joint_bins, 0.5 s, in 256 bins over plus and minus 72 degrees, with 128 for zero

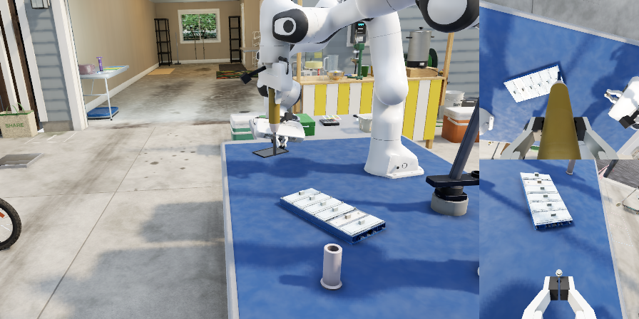R joints -19 11 5 142 61 63 -166, 479 -328 899, 0 81 -59, 96 16 22, 2. L joints 31 21 15 87 -6 72 59, 539 -104 1118, 1 0 -100, 21 -98 1, 35. Camera 710 1047 1322, -5 -94 -33, -100 6 -3

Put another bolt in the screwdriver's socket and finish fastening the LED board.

135 143 139 115 154 139 144 16 128 128 128 128 128 128 128 79
